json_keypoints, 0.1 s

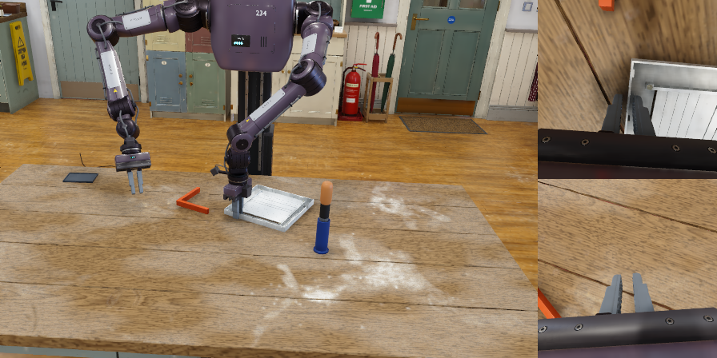R 429 -342 106, 52 24 -82, 43 -90 0, 14. L 386 -12 17, 0 0 -100, -91 42 0, 13. Base. Camera 1906 156 862, -91 -4 -42, -6 100 4
{"right": {"points": [367.0, -371.5, 204.8, 421.8, -327.1, 106.3, 436.4, -357.6, 106.5]}, "left": {"points": [385.9, -12.9, 137.1, 370.7, -5.3, 17.2, 401.1, -19.4, 17.1]}, "base": [0.0, 0.0, 0.000]}

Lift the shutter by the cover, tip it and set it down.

{"right": {"points": [366.9, -371.7, 204.7, 421.8, -327.2, 106.2, 436.3, -357.7, 106.3]}, "left": {"points": [386.3, -13.3, 137.5, 376.9, -8.3, 17.6, 395.5, -16.9, 17.5]}, "base": [0.0, 0.2, 0.001]}
